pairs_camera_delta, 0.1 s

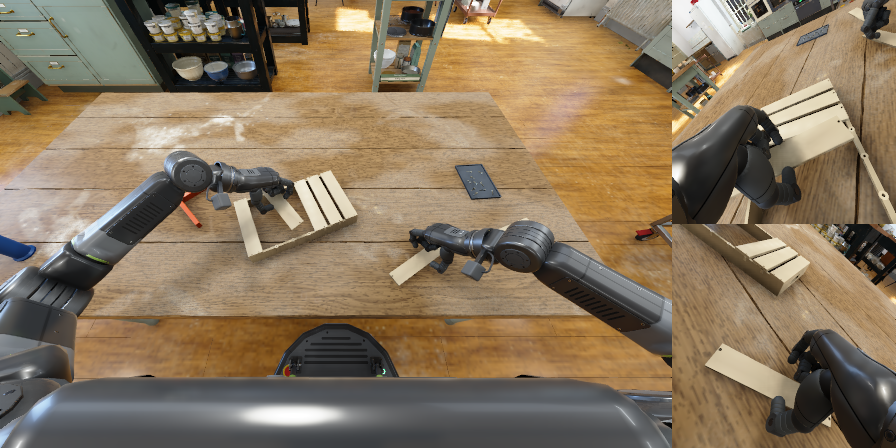R 225 85 583, -16 59 79, -56 -71 42, 30, tips 16 16 107, 16 78 107, 6 44 74, -10 41 66, -21 39 60. L -150 -55 602, 24 52 82, -78 61 -16, 20, tips 17 -22 107, 17 -69 108, 6 -45 63, -10 -43 56, -22 -42 51. Base. Head 0 53. Camera 1320, 0 -53 -85

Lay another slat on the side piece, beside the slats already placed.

R: grip=+1 thumb thumb_x=+0 thumb_y=+0 thumb_z=+0 index index_x=+0 index_y=+0 index_z=+0 middle middle_x=+0 middle_y=+0 middle_z=+0 ring ring_x=+0 ring_y=+0 ring_z=+0 little little_x=+0 little_y=+0 little_z=+0 | L: position x=+22 y=+0 z=+12 rotation rx=-1.0 ry=+4.3 rz=+7.9 grip=-15 thumb thumb_x=+0 thumb_y=-7 thumb_z=-3 index index_x=+1 index_y=+9 index_z=-3 middle middle_x=+0 middle_y=+0 middle_z=+0 ring ring_x=+0 ring_y=+0 ring_z=+1 little little_x=+0 little_y=+0 little_z=+0
